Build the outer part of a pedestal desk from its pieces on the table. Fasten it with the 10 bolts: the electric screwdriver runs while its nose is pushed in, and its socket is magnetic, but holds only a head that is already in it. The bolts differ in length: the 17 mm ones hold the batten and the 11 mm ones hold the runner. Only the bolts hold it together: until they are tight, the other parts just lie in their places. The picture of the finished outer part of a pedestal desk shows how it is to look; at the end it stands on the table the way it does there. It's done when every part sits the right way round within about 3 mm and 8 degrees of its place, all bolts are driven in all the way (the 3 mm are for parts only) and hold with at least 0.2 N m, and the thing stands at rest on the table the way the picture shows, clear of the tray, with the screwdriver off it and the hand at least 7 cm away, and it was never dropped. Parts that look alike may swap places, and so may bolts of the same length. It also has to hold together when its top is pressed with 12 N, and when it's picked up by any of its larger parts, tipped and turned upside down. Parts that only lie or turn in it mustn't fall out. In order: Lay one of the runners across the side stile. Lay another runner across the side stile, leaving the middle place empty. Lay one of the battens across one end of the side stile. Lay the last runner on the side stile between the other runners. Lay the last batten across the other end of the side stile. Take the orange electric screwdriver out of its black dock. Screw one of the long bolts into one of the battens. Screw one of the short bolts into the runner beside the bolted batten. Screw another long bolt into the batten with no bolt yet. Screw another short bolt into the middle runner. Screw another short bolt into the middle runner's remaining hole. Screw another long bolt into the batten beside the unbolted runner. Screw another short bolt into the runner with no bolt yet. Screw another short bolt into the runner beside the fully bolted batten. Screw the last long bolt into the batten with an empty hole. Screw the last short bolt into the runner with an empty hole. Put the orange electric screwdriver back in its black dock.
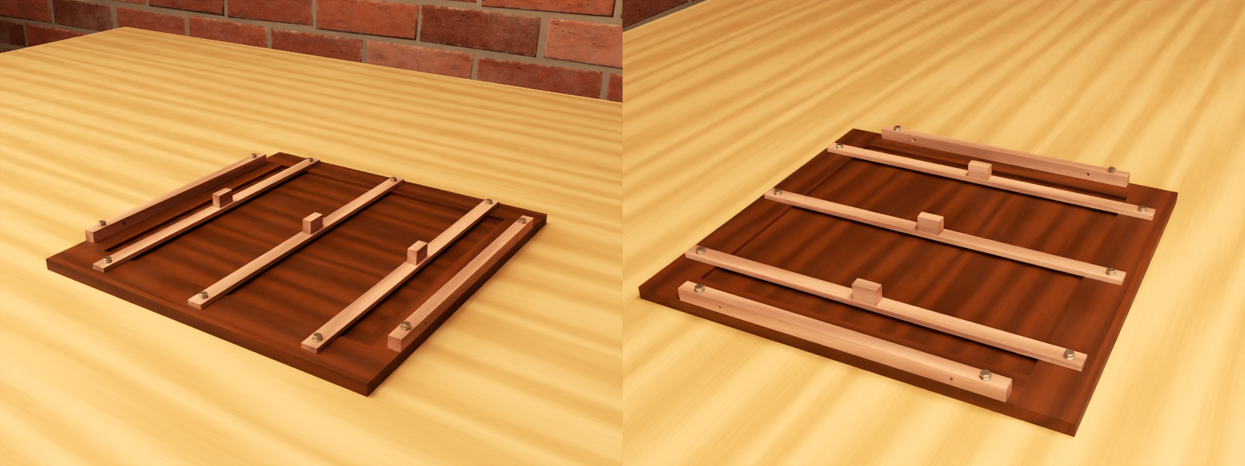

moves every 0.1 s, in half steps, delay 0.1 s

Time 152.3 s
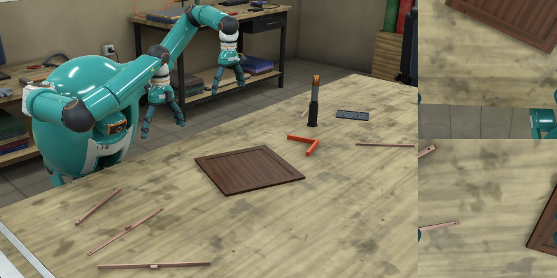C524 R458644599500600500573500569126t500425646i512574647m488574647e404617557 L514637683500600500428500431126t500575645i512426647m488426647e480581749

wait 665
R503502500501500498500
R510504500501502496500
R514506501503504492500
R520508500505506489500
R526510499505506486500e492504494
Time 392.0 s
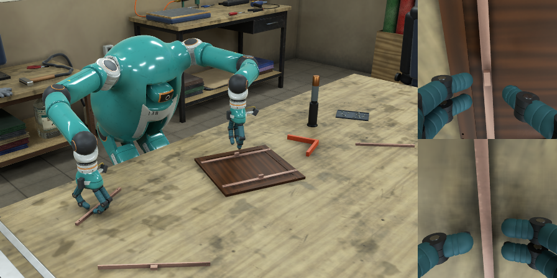C524 R403700564499600500591501459024t500479629i512520631m488519630e366628627 L522685657500600500528500404028t500523645i512478647m488478646e535630730

R498506499
R500502500
hold
hold
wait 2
R500502500
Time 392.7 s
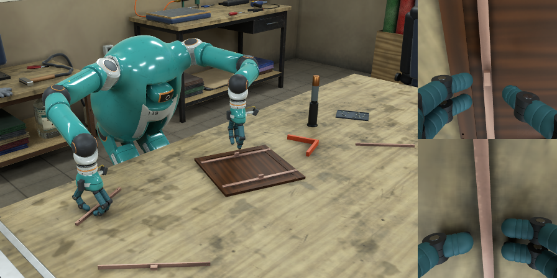C524 R403702564500600499591500459024t500479629i512520630m488519630e365629628 L522685657500600500528500404028t500523645i512478647m488478646e535630730

hold
R500502500
hold
R500504500
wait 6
Rt500505500i500496500m500496500
hold
Rt500506500i500495500m500495500
Ri500496500m500495500
Ri500496500
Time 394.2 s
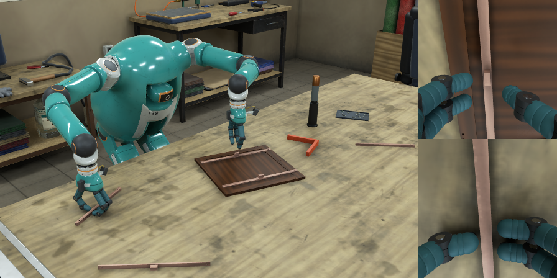C524 R403702564500600499591500459014t500484629i512516630m488515630e366629628 L522685657500600500528500404028t500523645i512478647m488478646e535630730

Rt500502501i500496501m500496501
Rt500503501i500496501m500496501
Ri500496500m500495500
Rt500499500i500495500m500495500
Rt500500499i500499500m500499500e500512500
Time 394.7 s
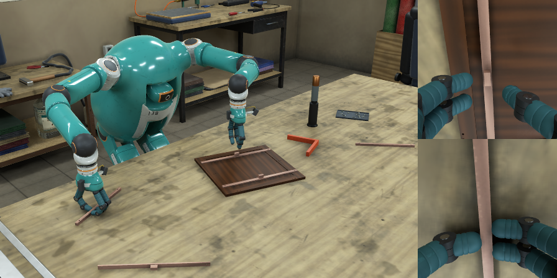C524 R403702564500600499591500459007t500487630i512511631m488511631e366629627 L522685657500600500528500404028t500523645i512478647m488478646e535630730

Rt500502498i500499499m500499498
Rt500505497i500499498m500498498
Rt500506497i500497498m500497498
hold
hold
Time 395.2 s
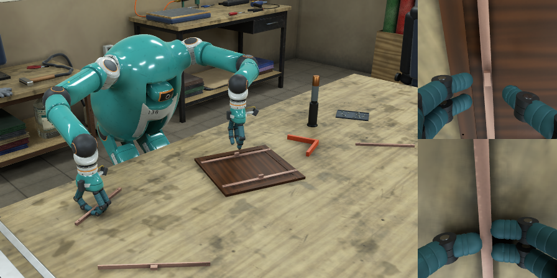C524 R403702564500600499591500459006t500488628i512510630m488510630e365630628 L522685657500600500528500404028t500523645i512478647m488478646e535630730

Rm500496499
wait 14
Rt500504499
hold
hold
Rt500504498m500496498
